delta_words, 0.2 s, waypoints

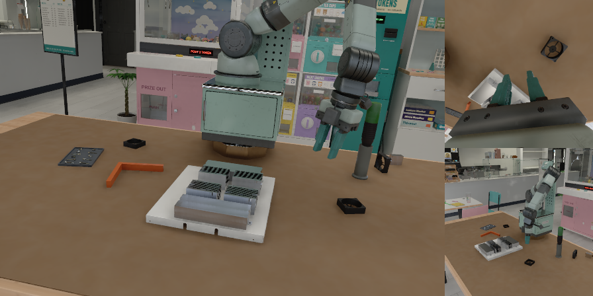R 286 292 872, -16 98 7, 68 16 -72, 34. Camera 428, 2 33 94, 100 -7 0

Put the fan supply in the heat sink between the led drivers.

R right 54 up 11 ccw 15 tipright 1
